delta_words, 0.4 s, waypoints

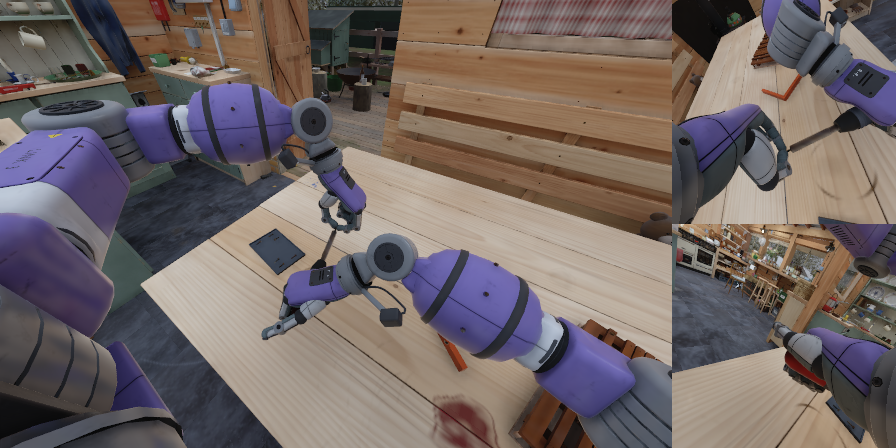R -72 419 173, -30 94 -15, -95 -30 6, 0, tips 67 95 79, 21 40 79, 5 37 75, -12 35 68. L 0 349 347, -25 97 -2, -93 -23 29, 0, tips 17 -41 106, 19 -53 107, 7 -45 63, -10 -43 56. Base. Head 35 44. Camera 510, 0 69 72, 100 0 0

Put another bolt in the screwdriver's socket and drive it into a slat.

R up 1 tipaway 0t497501501i501500494m500502493r500503494 L right 0 open 1t500503500i500497500m500500501r500500501 B500500500
